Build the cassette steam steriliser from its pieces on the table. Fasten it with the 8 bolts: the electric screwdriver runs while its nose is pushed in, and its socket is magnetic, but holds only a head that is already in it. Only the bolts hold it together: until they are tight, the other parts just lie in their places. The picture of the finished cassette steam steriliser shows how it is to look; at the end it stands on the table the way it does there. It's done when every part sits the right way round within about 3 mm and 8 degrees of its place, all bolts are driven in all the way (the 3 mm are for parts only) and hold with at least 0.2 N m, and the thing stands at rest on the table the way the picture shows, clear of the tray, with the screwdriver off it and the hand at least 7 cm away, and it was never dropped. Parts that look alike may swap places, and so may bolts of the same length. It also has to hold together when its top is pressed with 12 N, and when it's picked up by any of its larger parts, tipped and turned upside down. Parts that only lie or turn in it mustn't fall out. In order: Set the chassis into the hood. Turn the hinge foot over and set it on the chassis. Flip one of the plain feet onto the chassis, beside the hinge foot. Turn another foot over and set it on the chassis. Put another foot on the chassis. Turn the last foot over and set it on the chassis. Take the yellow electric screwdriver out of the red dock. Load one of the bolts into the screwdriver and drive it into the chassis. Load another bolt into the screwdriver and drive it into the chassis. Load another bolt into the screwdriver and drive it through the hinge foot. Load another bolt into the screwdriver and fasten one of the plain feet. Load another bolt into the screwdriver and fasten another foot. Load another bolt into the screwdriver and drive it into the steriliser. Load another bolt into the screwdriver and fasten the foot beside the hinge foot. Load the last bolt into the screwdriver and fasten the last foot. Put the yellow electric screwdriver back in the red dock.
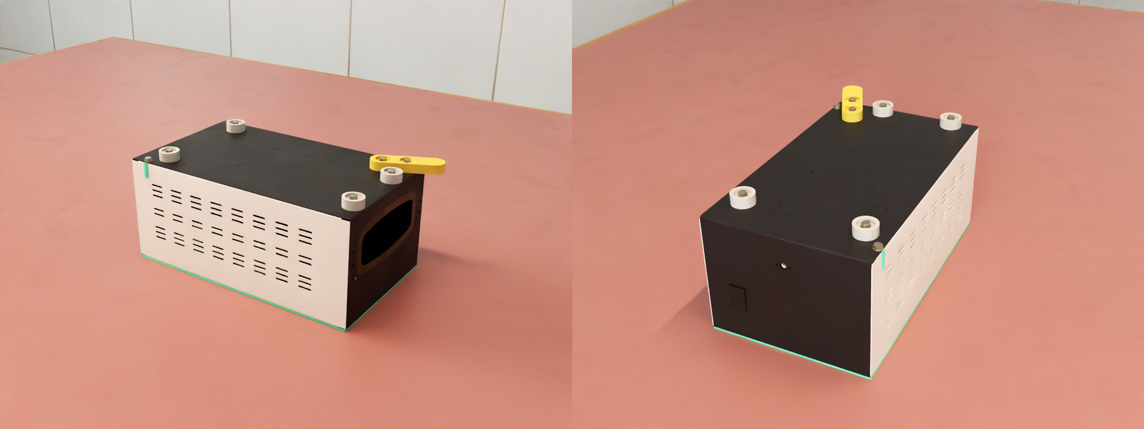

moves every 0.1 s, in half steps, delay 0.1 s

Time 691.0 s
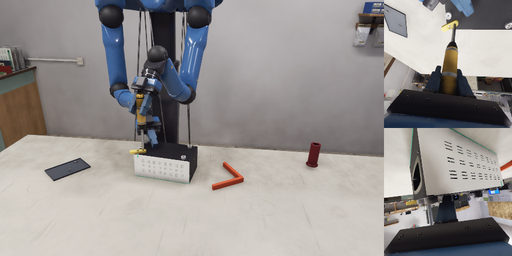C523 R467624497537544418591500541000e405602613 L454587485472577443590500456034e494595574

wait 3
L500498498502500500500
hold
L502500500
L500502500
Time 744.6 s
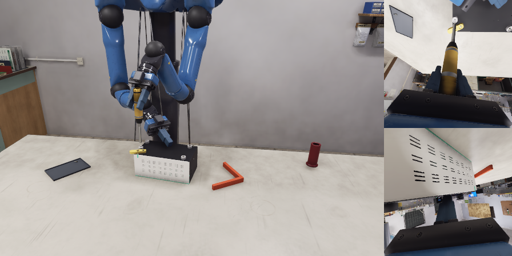C523 R482624501556544430578501563000e407602610 L450584490472577443590500456034e492595575

hold
hold
hold
hold
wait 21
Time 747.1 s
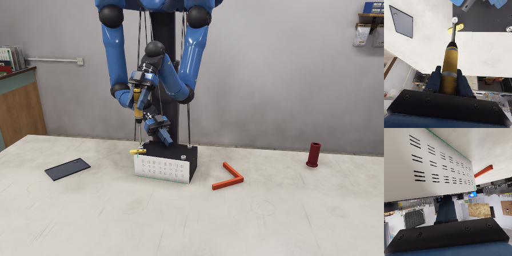C523 R482624501556544430578501563000e407602610 L450584490472577443590500456034e492595575

hold
hold
hold
hold
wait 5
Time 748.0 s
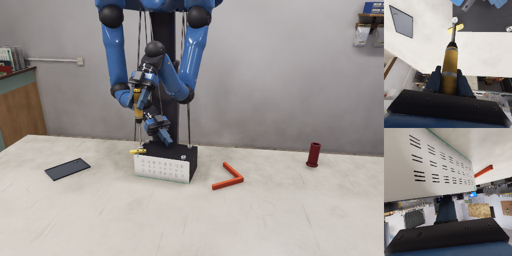C523 R482624501556544430578501563000e407602610 L450584490472577443590500456034e492595575

hold
hold
hold
hold
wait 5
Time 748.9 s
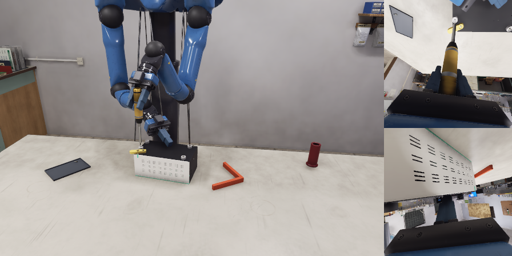C523 R482624501556544430578501563000e407602610 L450584490472577443590500456034e492595575

hold
hold
hold
hold
hold
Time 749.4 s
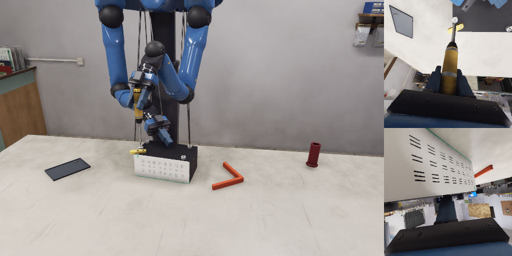C523 R482624501556544430578501563000e407602610 L450584490472577443590500456034e492595575

hold
hold
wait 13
L500502500
L500506504
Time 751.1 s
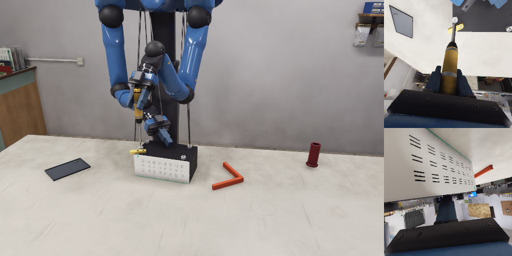C523 R482624501556544430578501563000e407602610 L450584490472577443590500456034e492595575

L500508504
L500510502
L500508500
L502506498
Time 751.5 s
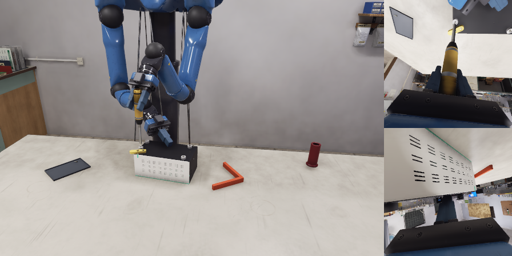C523 R482624501556544430578501563000e407602610 L450585491472577443590500456034e493595577

L502506498
L500506498
hold
hold
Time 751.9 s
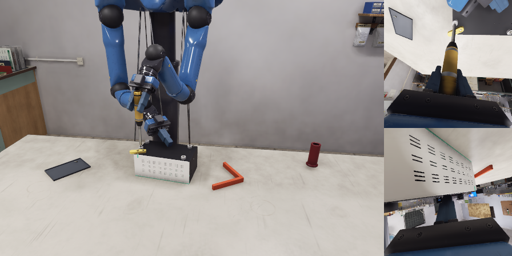C523 R482624501556544430578501563000e407602610 L450587491472577443590500456034e493596578

hold
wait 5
L502502496
L502504494
hold
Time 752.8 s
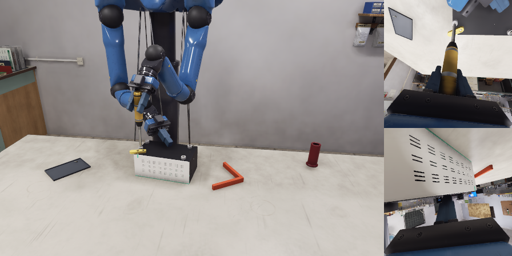C523 R482624501556544430578501563000e407602610 L450587491472577443590500456034e493596578

L502502496
hold
L502502498
L500502498
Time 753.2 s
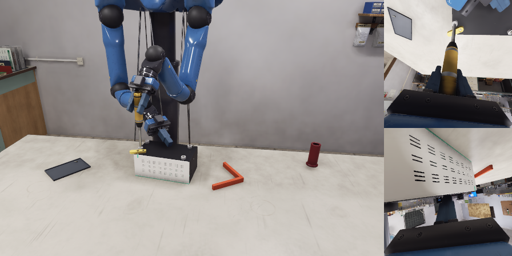C523 R482624501556544430578501563000e407602610 L450588490472577443590500456034e493596578

L500502494
L502500496
L506500500
L504500502
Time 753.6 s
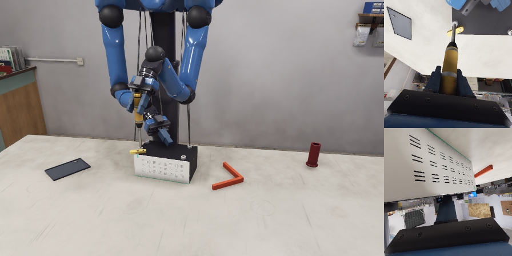C523 R482624501556544430578501563000e407602610 L451588490472577443590500456034e493596577

R498518500 L500500504
L496500502
L496500498
L496500496
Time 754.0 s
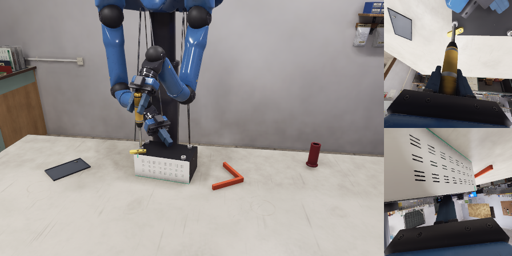C523 R482624501556544430578501563000e407602610 L450588491472577443590500456034e493596578

L498500494
L502502494
L506502496
L506504500
